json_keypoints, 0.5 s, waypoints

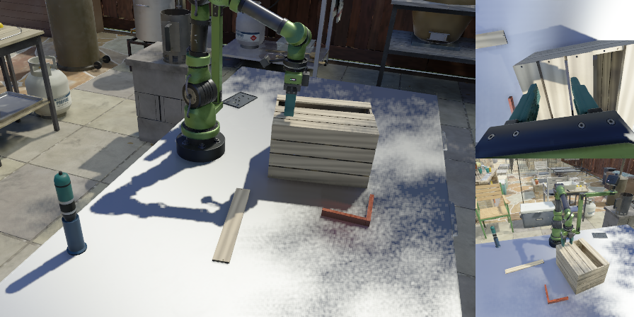R 300 -3 218, -2 0 -100, -20 98 0, 56. Camera 542 -1176 745, -28 81 -51, 94 34 3
{"arm": {"points": [301.8, -2.8, 338.1, 307.2, -39.8, 218.0, 292.0, 34.3, 218.3]}}

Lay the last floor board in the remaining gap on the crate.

{"arm": {"points": [300.5, -29.6, 355.0, 299.2, -71.0, 234.8, 297.9, 12.7, 235.2]}}
